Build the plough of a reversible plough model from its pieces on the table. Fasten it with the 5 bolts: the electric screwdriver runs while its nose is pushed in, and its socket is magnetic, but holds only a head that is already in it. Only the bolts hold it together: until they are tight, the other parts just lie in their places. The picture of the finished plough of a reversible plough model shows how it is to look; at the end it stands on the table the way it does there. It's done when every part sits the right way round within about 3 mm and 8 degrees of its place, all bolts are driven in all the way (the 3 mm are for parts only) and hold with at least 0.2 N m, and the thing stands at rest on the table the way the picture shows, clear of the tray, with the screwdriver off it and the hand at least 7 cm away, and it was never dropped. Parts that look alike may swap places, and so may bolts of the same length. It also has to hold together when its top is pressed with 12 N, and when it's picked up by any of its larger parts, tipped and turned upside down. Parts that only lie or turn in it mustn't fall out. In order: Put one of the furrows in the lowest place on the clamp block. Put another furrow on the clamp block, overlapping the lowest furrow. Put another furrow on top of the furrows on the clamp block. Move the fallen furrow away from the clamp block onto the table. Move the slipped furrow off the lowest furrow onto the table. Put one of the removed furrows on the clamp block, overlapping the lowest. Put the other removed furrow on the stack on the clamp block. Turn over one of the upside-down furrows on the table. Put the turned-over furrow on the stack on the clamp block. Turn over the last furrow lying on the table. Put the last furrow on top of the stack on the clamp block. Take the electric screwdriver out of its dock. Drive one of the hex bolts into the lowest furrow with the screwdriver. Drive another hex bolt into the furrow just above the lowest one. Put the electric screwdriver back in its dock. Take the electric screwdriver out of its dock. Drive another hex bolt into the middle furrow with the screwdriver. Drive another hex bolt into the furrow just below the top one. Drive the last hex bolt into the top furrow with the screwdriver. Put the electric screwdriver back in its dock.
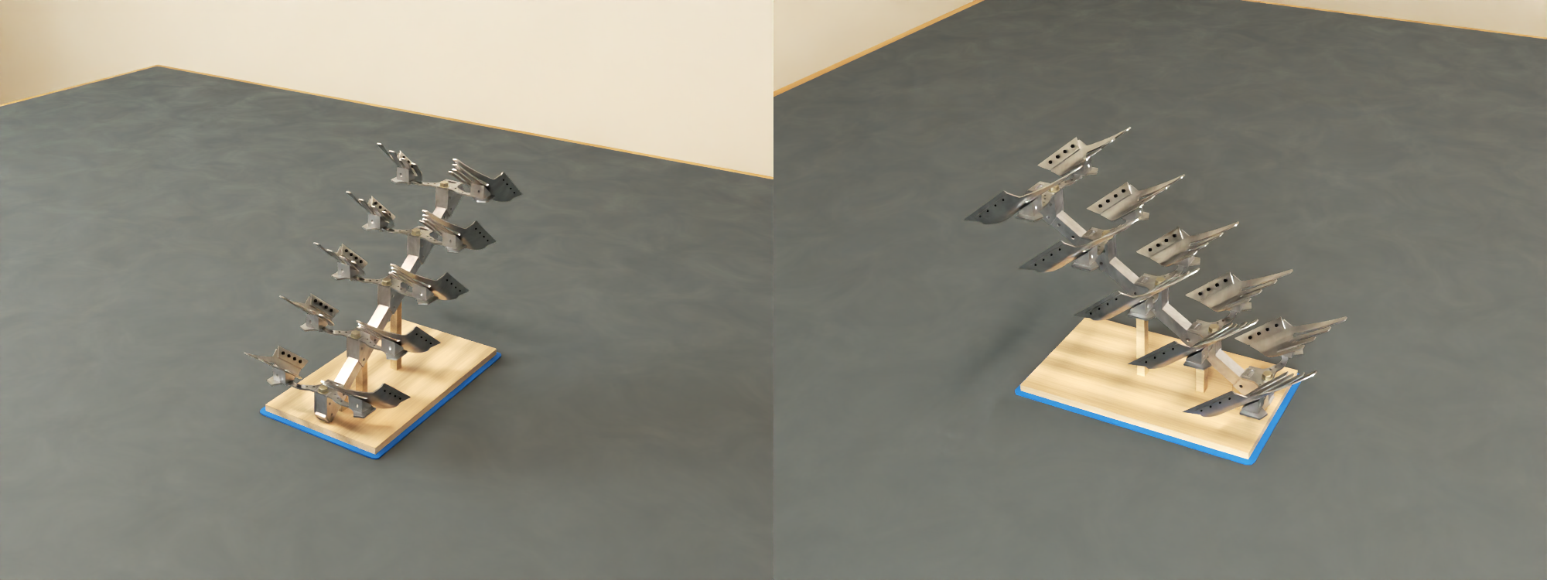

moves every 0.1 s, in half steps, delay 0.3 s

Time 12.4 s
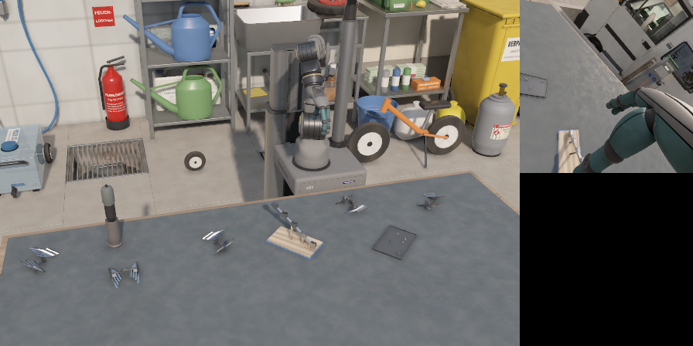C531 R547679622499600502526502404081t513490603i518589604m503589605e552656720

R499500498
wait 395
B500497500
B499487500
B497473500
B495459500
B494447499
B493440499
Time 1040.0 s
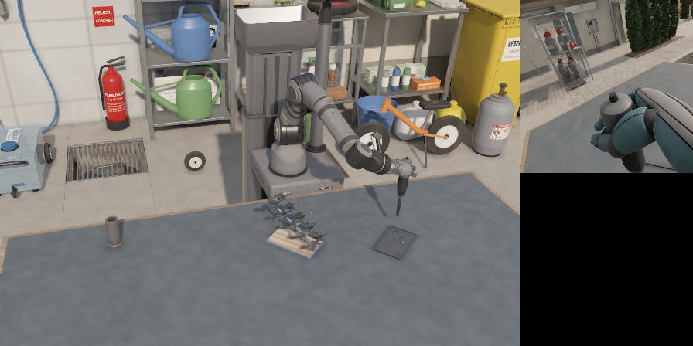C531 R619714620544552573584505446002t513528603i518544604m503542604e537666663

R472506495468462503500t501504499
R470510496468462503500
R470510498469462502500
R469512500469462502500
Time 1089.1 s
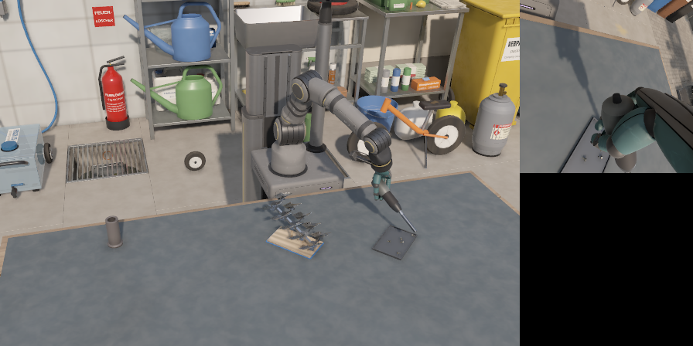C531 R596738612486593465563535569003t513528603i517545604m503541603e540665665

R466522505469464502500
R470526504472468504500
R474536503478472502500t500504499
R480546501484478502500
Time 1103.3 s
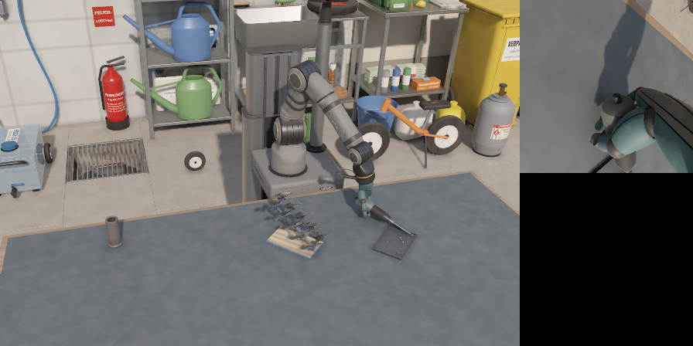C531 R591761622503576435536560572003t513528603i517545604m503542603e538660675

hold
hold
Rt500503499
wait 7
Rt501503500
hold
hold
R501498498t500504499
hold
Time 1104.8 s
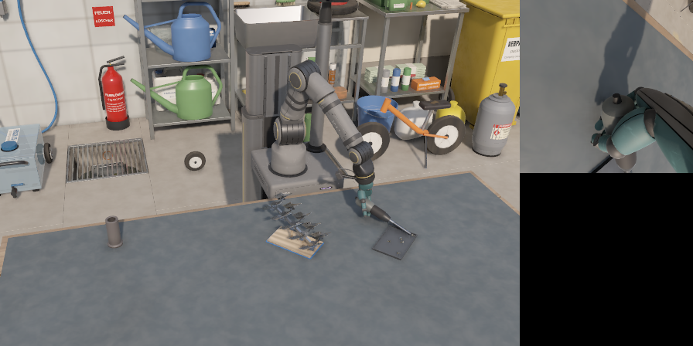C531 R591761622503576435536560572003t513528603i517545604m503542603e538660675

R503496497
R503496497
R503496497
R503498497
R503498497
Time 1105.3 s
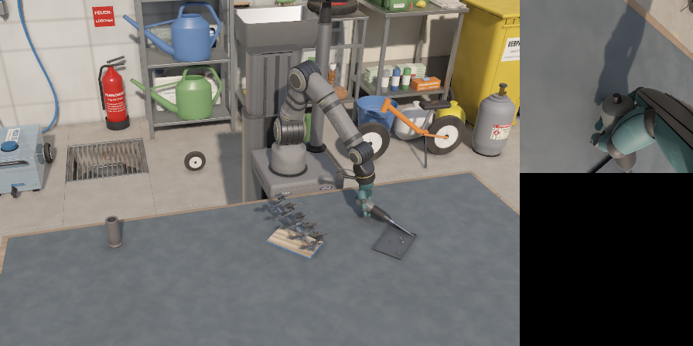C531 R592761621503576435536560572003t513528603i517545604m503542603e538660674

R503498497
R503498497
R503498497
hold
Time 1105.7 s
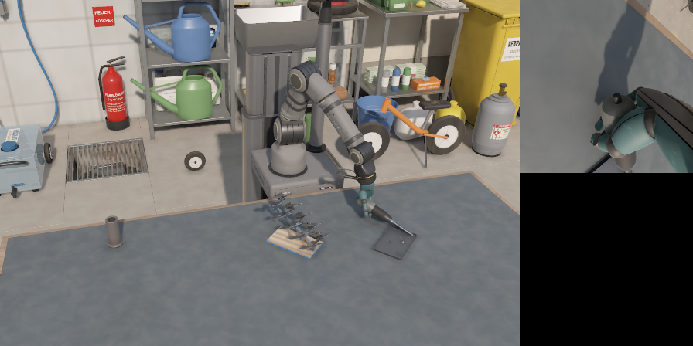C531 R592761621503576435536560572003t513528603i517545604m503542603e538660674

R503496497
R498498501
R498498501
hold
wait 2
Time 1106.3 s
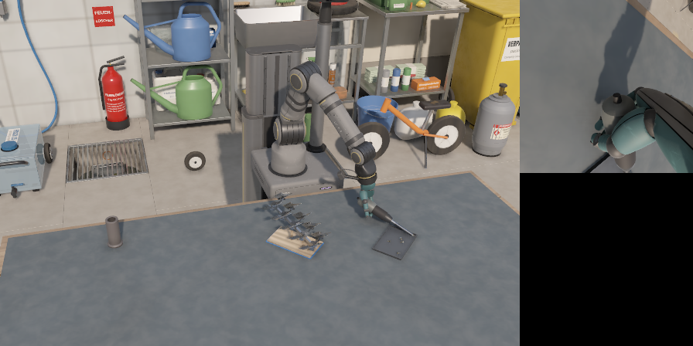C531 R593761621503576435536560572003t513528603i517545604m503542603e539661674

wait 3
R498498501
R497498503
R493494504
R491490505
R489484497495498504500
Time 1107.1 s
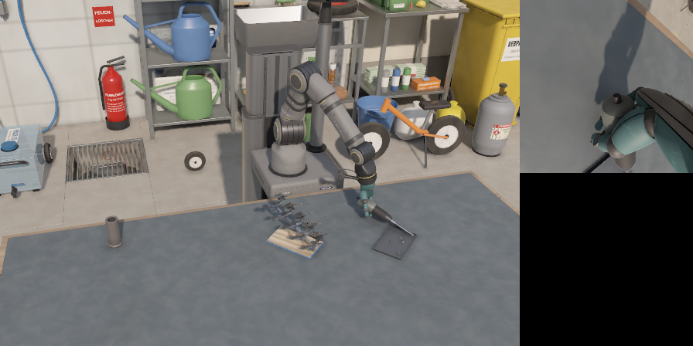C531 R593761621503576435536560572003t513528603i517545604m503542603e539661674

R489482489490496507500
R487480477481492514500
R490480470474490518500
R491482469474490518500
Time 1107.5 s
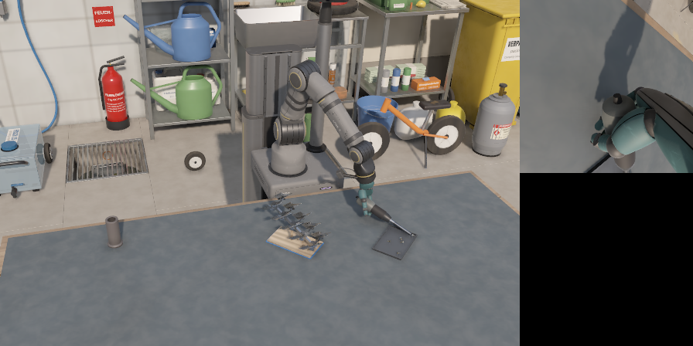C531 R592760621503576435536560572003t513528603i517545604m503542603e538660675

R494486472477492515500
R495490481484494509500
hold
hold
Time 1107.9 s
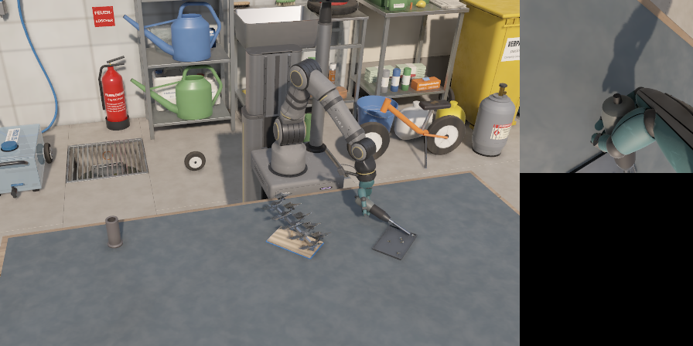C531 R590757617500568427527571565003t513528603i517545604m503542603e539659677

hold
hold
hold
hold
